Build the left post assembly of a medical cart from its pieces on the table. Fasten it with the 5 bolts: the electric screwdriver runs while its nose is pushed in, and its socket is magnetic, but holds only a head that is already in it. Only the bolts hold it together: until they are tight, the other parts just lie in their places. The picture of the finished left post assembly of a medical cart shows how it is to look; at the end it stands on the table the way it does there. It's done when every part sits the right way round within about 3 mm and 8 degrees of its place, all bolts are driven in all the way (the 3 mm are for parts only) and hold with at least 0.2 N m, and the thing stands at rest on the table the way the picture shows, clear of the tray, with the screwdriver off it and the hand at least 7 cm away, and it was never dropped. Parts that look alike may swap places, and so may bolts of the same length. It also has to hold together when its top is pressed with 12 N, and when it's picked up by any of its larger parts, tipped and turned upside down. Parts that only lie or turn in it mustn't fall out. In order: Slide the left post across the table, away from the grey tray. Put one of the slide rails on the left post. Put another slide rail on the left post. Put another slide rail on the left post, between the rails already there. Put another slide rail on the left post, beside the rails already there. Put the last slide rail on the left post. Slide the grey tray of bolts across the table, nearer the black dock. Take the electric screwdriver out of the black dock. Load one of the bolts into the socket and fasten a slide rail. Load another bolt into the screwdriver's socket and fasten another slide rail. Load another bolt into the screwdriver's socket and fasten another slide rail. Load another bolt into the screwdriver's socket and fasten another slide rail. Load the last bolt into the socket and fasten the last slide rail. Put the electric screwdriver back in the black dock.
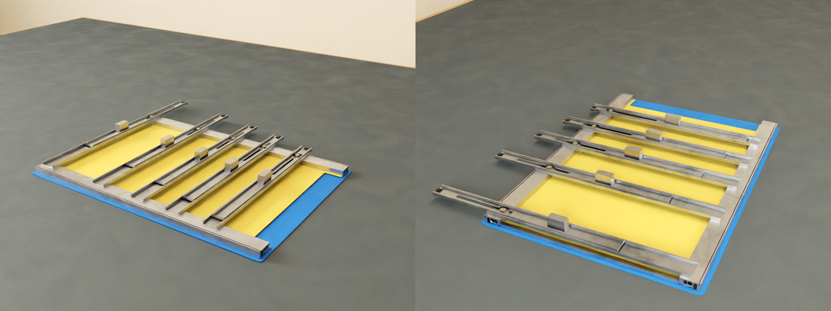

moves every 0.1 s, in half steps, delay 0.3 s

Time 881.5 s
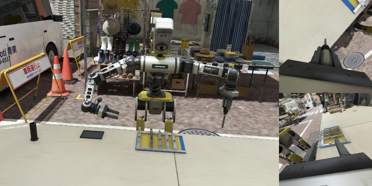C520 R470668610597524498498501400060e418628679 L646641598499600501453499588030e662601666

L563490484500452498500
L544490488500466498500
L528492491500480498500
L512494494
hold
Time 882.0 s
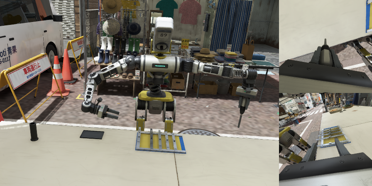C520 R470668610597524498498501400060e419628678 L668637593499600501413499549030e660599662

L498498500498500500500
hold
L500498500500500500500
hold
hold
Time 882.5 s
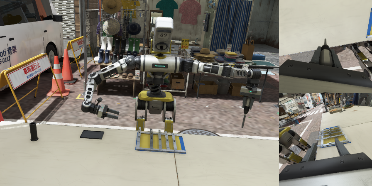C520 R470668610597524498498501400060e419628678 L669636592500600500411500545030e660598662

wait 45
B500500499
R496500502 L496498498 B499500494
R490500508500502500500 L488498488500504500500 B496500486
R479500515500506500500 L475498475500506500500 B493500475
R473500521500508500500 L465496469500508500500 B491500465
